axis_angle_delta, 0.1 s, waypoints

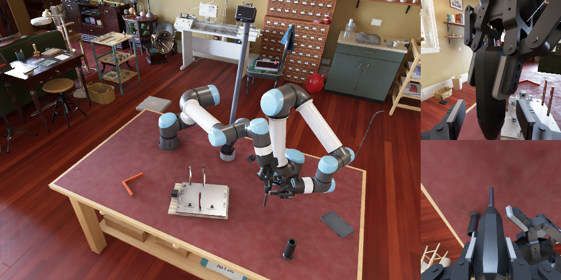R 417 359 319, 9 32 -94, -97 26 -1, 32. L 410 374 271, 50 -87 0, -87 -50 0, 62. Camera 1371 488 1252, -72 -33 -61, -42 91 2

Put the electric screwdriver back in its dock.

right position: 0.0 -0.1 0.1; rotation: -0.57 -0.39 0.72 0.6; gripper: 2.2
left position: 0.4 -0.7 -0.1; rotation: 0.28 0.41 0.87 0.3; gripper: 3.1
